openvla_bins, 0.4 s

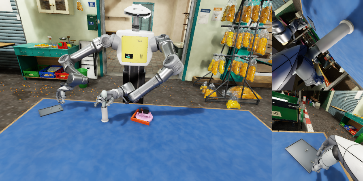R -559 91 1101, -20 97 15, -82 -25 52, 0, tips 18 39 122, 19 64 124, 7 47 80, -11 44 71. L -212 90 893, -28 45 -84, 95 5 -29, 31, tips 13 -17 134, 16 -82 136, 6 -46 83, -11 -41 78. Base. Camera 628, 5 -90 -43

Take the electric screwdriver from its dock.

128 128 128 128 128 128 0 128 128 128 128 128 128 128 128 128 128 128 128 128 128 128 128 128 128 57 129 124 128 128 132 128 128 128 128 128 128 128 128 128 128
